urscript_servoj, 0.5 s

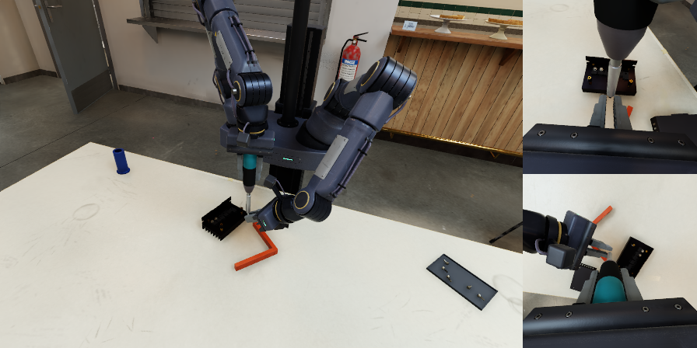R joints -32 43 1 89 -20 59 30, 460 19 989, 2 1 -100, 25 -97 -1, 33. L joints 6 60 4 89 30 52 48, 467 32 848, -23 -73 -64, -95 30 0, 11. Torso joints 542. Base. Camera 1037 223 1420, -78 -24 -57, -33 94 6
servoj([-0.5520, 0.7515, 0.0088, 1.5497, -0.3565, 1.0361, 0.5214]) # right
rq_move(178) # right
servoj([0.1084, 1.0473, 0.0662, 1.5447, 0.5317, 0.9133, 0.8383]) # left
rq_move(230) # left
set_torso([0.542])
set_base([0.000, 0.000, 0.0000])

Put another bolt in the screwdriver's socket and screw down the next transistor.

servoj([-0.5209, 0.6127, -0.0796, 1.7108, -0.3334, 0.9802, 0.6854]) # right
rq_move(255) # right
servoj([0.1032, 1.0535, 0.0773, 1.5524, 0.5420, 0.8993, 0.8362]) # left
